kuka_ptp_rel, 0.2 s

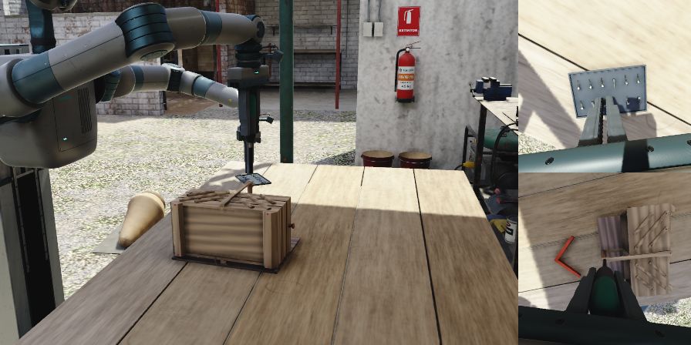R joints 111 7 -98 80 -69 88 -88, 612 57 1067, 0 0 -100, -34 -94 0, 32. L joints 61 85 -76 99 -94 75 -129, 461 613 798, -1 -1 -100, 60 -80 0, 7. Torso joints 661. Base. Camera 962 -1292 1329, -23 94 -26, 97 23 -2

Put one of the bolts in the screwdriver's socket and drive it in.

R: PTP_REL {A1 0.02, A2 0.03, A3 0.01, A4 0.07, A5 0.00, A6 -0.01, A7 0.04}
R: GRIP(22.5)
L: PTP_REL {A1 -0.21, A2 -0.05, A3 -0.05, A4 0.17, A5 -0.40, A6 -0.24, A7 0.20}
L: GRIP(8.6)
